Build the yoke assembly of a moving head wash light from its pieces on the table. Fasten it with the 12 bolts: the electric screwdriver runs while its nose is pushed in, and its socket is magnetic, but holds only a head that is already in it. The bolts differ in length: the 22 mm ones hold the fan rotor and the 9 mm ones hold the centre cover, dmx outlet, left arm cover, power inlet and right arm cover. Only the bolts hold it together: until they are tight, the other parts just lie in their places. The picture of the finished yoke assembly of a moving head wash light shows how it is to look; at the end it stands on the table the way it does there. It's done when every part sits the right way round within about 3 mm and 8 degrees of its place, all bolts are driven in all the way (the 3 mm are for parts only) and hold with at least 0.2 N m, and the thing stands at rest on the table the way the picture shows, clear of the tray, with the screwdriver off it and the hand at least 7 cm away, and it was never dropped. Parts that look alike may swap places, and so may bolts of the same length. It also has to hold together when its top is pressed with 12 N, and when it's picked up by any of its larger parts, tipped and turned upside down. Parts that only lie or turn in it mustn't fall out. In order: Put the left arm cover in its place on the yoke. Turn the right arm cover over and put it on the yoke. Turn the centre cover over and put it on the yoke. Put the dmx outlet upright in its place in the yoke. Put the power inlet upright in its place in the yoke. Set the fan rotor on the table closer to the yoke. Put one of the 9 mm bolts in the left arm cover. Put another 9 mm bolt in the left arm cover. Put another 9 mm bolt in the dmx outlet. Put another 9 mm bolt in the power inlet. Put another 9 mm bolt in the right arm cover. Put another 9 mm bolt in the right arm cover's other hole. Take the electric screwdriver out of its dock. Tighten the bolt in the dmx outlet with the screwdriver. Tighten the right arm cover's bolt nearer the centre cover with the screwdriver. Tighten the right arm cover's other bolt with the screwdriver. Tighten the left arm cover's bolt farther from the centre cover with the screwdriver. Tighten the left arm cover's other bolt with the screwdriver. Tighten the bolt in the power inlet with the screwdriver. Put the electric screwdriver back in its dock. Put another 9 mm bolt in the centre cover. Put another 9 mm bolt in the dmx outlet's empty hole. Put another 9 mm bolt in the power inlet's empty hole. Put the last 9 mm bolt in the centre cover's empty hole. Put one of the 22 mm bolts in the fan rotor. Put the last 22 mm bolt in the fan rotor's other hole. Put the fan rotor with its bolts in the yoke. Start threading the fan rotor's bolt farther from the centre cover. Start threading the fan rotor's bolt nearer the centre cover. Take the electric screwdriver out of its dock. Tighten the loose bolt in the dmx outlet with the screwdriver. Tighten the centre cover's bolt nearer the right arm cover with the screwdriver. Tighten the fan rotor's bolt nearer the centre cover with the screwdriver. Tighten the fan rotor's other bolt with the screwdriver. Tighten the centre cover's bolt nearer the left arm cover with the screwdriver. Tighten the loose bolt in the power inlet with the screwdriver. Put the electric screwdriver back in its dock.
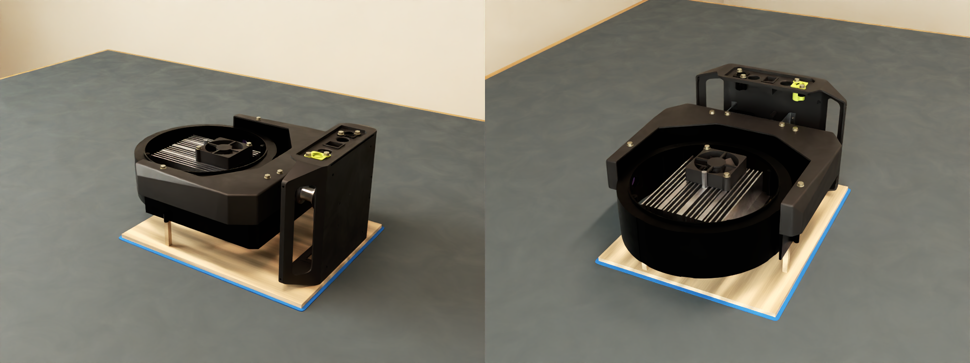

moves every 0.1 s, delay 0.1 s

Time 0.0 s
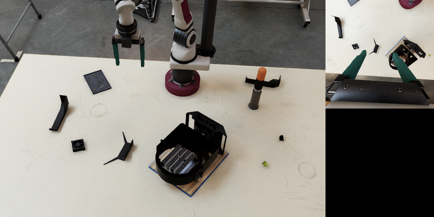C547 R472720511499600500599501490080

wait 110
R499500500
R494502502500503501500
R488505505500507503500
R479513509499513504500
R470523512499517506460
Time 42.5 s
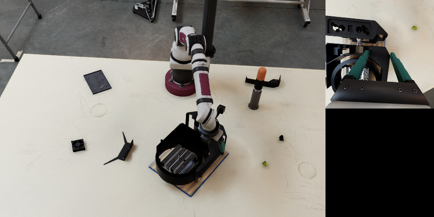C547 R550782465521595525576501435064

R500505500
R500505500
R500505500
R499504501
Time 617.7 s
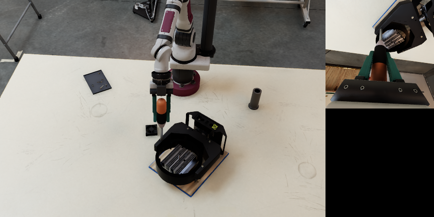C547 R500754473499588453600500499035

R500507500
hold
hold
hold
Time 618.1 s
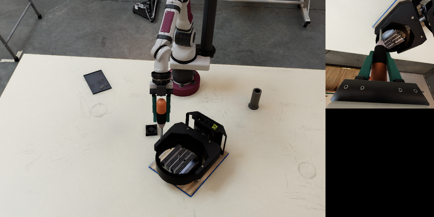C547 R500754473499588453600500499035

hold
hold
hold
R500507501
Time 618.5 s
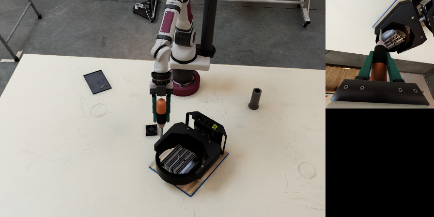C547 R500755473499588453600500499035

hold
hold
hold
hold
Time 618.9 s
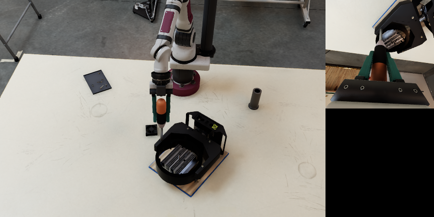C547 R500755473500588453600500500035

R500507500
hold
hold
hold
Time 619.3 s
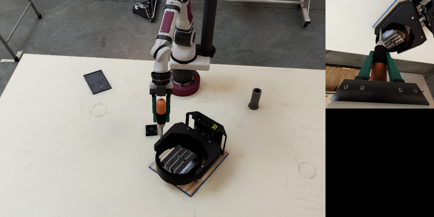C547 R500755473500588453600500499035

hold
hold
R501506500
hold
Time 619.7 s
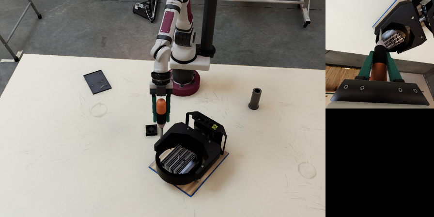C547 R500755473500588453600500499035

hold
hold
hold
hold
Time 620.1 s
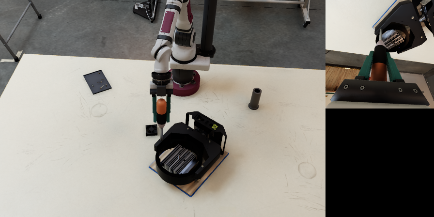C547 R500755473499588453600500499035

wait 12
R500504500
R500500500
R500496500
R500494500
R500494500
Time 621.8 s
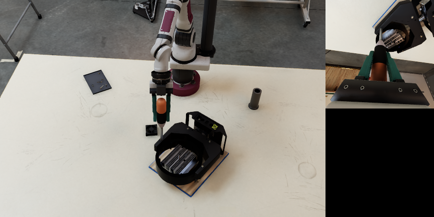C547 R500754473499589453600500499035

hold
hold
hold
R501499501
hold
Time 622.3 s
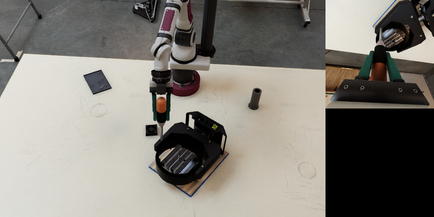C547 R500752473500589454600500499035

R500499500
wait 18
R500498500
R501493500
R503487498
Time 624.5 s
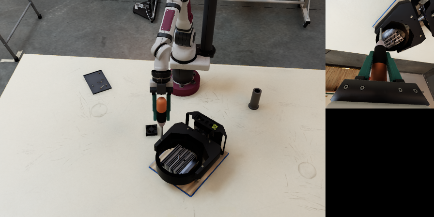C547 R500752473500589454600500499035

R513487488
R524491478
R533496471
R537500469
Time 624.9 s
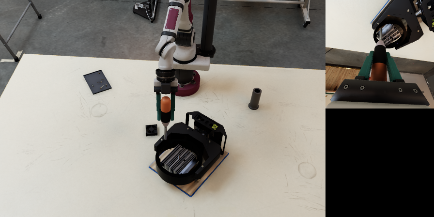C547 R506748468499589454600500498035

R539501467
R539499467
R539497467
R538496467
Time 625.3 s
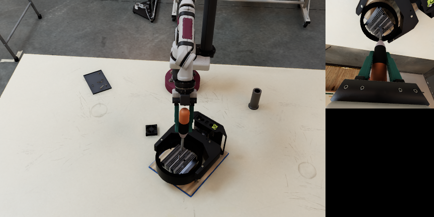C547 R520748456499589455600501498035

R535498471
R529502478
R518506487
R508508495
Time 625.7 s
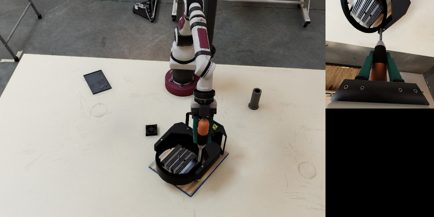C547 R536748443499589454600501498035

R501506499
R500502500
hold
hold
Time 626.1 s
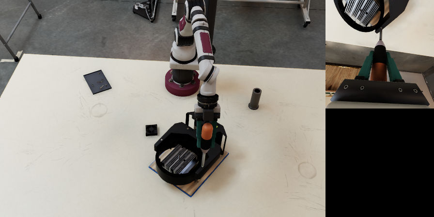C547 R538751442499589454600500499035

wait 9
R500500500
R500503500
R500506501
R500506501
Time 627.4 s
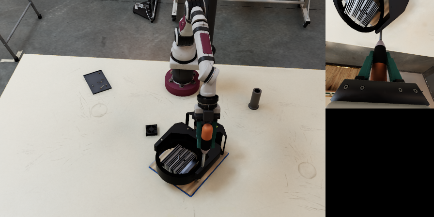C547 R538752442499589454600500499035

R500506500
R500507500
R500509500
R500508500
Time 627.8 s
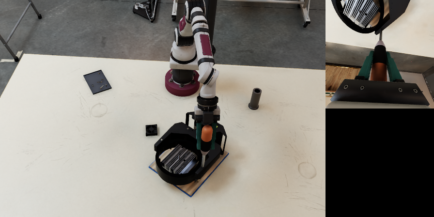C547 R538754442499588453600500499035

hold
R500507500
hold
R500507500
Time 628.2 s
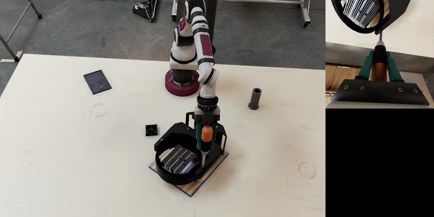C547 R538754442499588453600500499035

hold
R500507500
hold
R500508500
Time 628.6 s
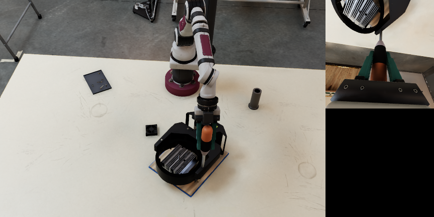C547 R538754442499588453600500499035

hold
R500507500
hold
R500507500
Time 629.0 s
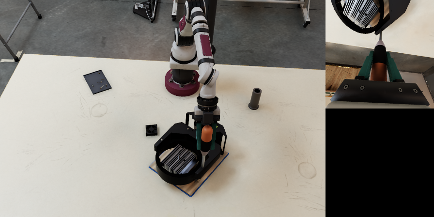C547 R538754442499588453600500499035

hold
R500507500
hold
R500507500
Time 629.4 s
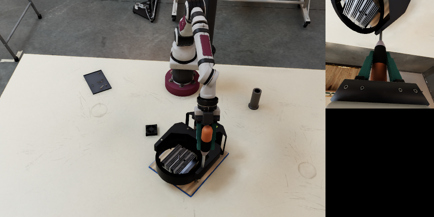C547 R538754442499588453600500499035

hold
R500508500
hold
R500507500
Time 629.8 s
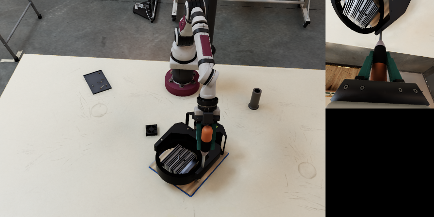C547 R538755442499588453600500499035

hold
hold
hold
R500508500
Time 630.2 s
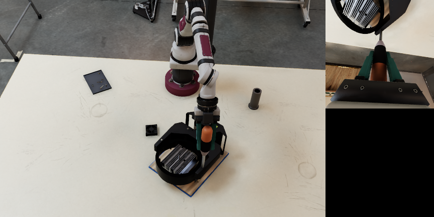C547 R538755442499588453600500499035

hold
R500507500
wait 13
R500505500
R500501500
R500497500
R500495500
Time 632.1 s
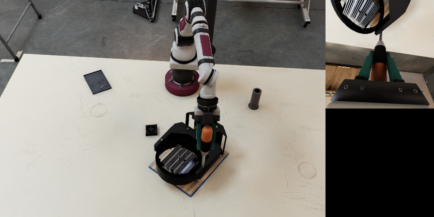C547 R538754442499588453600500499035

R500495500
hold
hold
hold
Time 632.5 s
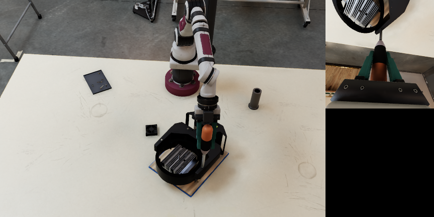C547 R538753442499589454600500499035

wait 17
R500495501
R501488503
R504486513
R510492528
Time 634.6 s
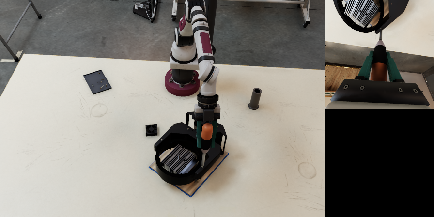C547 R538751442499589454600500499035

R514497541
R516497547
R515497546
R512499542
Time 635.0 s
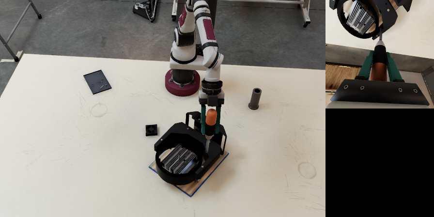C547 R542748455499588452600500499035

R508503530
R505508515
R502509505
hold
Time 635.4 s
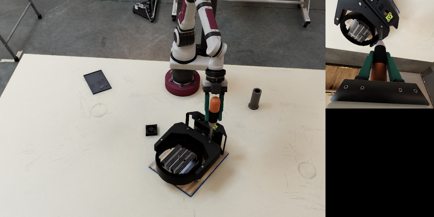C547 R547749470499588453600500499035

hold
hold
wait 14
R500501500
R500504500
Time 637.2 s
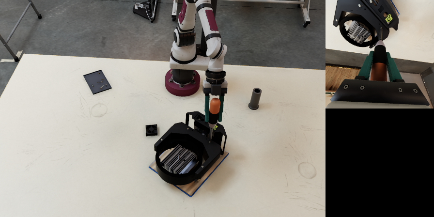C547 R547751470499589454600500499035

R500505500
R500506501
R500506501
R500507500
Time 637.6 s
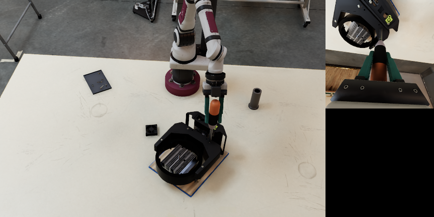C547 R547753470499589454600500499035

R500508500
R500507500
hold
R500507500
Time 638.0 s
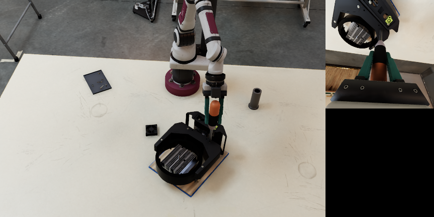C547 R547754470499588453600500499035

hold
hold
hold
hold
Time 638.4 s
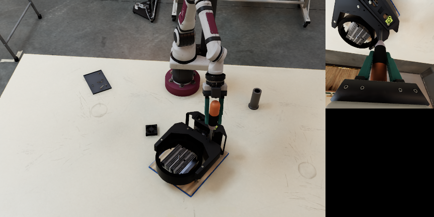C547 R547754470499588453600500499035

hold
R500507500
hold
hold
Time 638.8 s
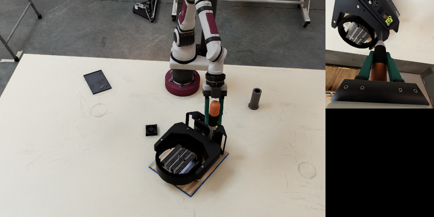C547 R547754470499588453600500499035

hold
hold
R500507500
hold
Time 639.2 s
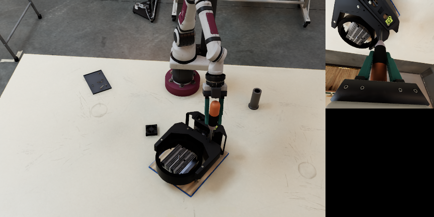C547 R547754470499588453600500499035

hold
hold
hold
hold
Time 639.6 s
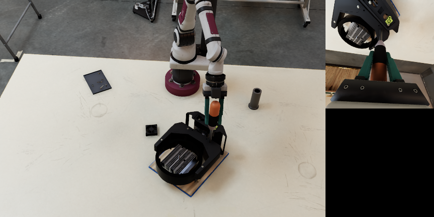C547 R547755470499588453600500499035

hold
R500507500
hold
hold
